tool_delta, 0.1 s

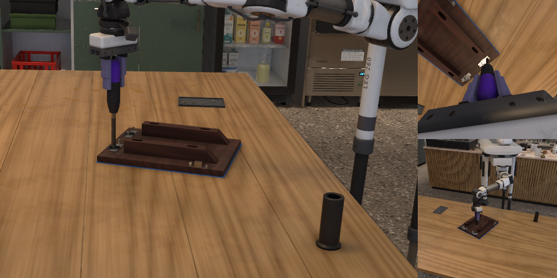R -208 402 1620, 0 100 1, -66 1 -75, 31. Base. Camera 591, 1 31 95, 100 -5 0

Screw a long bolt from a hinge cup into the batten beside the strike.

R500500497500500491469
